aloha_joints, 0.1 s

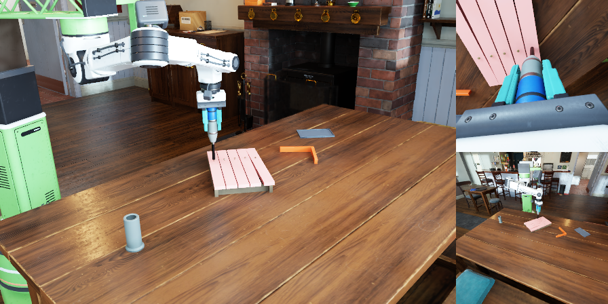R joints 28 104 -101 115 -82 74 143, 670 179 167, 0 0 -100, -85 -52 0, 35. Torso joints 353. Base. Camera 1329 -1084 625, -40 84 -36, 91 42 -3
[0.493, 1.817, -1.771, 2.010, -1.431, 1.288, 2.496, 0.37, 0.353, 0.000, 0.000, 0.000]

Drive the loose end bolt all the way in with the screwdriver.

[0.496, 1.810, -1.777, 2.012, -1.438, 1.281, 2.495, 0.00, 0.353, 0.000, 0.000, 0.000]
